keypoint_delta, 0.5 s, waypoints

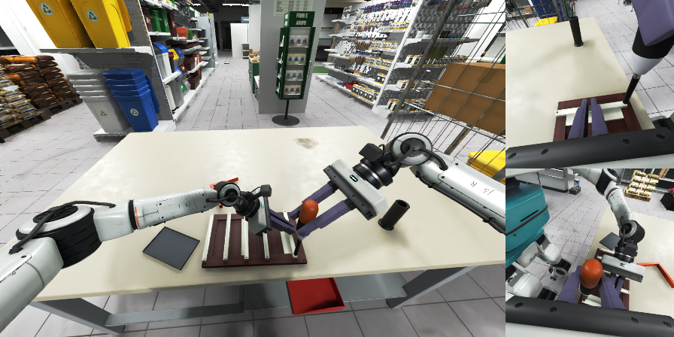R 110 345 236, -74 65 -19, -25 0 97, 36. L 123 499 320, 75 67 3, 4 0 -100, 8. Base. Head -4 38. Camera 538, 0 62 79, 100 0 0

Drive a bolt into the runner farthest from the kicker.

R501499498496499511501499492 L500502500499500494499500503 B500500500
